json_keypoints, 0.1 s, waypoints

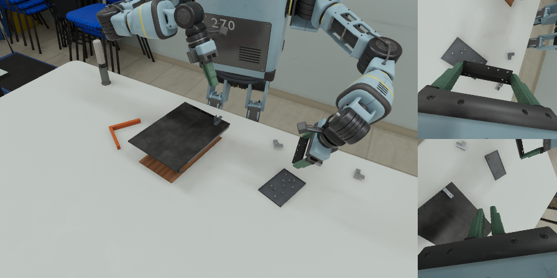R 421 17 318, 21 45 -87, 62 62 48, 14. L 485 333 181, -35 -39 -85, -94 8 35, 96. Base. Camera 1220 262 826, -71 -22 -67, -32 95 3
{"right": {"points": [395.8, -37.7, 421.7, 410.4, 6.3, 309.7, 431.1, 27.3, 325.7]}, "left": {"points": [526.3, 379.8, 283.2, 430.2, 337.9, 200.9, 538.9, 328.7, 160.7]}, "base": [0.0, 0.0, 0.000]}

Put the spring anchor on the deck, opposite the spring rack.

{"right": {"points": [399.9, -17.4, 407.3, 415.0, 27.3, 295.7, 435.6, 48.2, 311.9]}, "left": {"points": [532.0, 340.2, 294.1, 434.7, 297.4, 217.1, 531.8, 274.9, 180.3]}, "base": [-0.4, -0.2, 0.000]}
